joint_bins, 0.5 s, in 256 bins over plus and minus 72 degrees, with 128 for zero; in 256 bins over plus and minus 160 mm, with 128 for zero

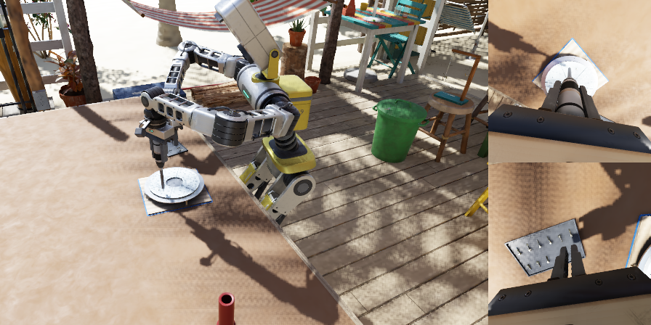R joints 100 49 -116 118 -88 66 -129, 373 -168 47, -3 11 -99, -26 96 11, 7. L joints 110 39 -102 97 -74 89 -85, 456 165 196, 0 0 -100, 62 -78 0, 33. Torso joints 328. Base. Camera 498 1232 873, -25 -79 -55, -96 28 4

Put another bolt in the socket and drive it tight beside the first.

128 124 124 129 119 131 123 20 127 128 128 128 127 127 128 54 129 128 128 128
